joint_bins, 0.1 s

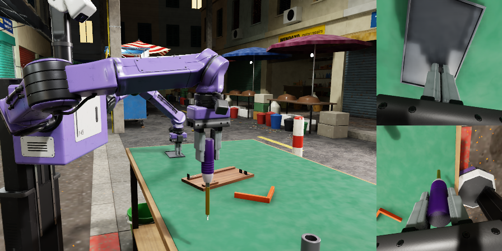R joints 113 46 76 82 -34 -116 -48, 563 -259 1023, -2 4 -100, -85 -53 -1, 31. L joints 149 68 -27 69 -23 -58 -87, 333 710 777, 0 0 -100, 88 47 0, 6. Torso joints 702. Base. Camera 603 -950 1203, -12 98 -15, 99 12 0

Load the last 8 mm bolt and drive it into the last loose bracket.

128 128 128 128 128 128 128 59 128 129 128 126 128 127 127 9 128 128 128 128
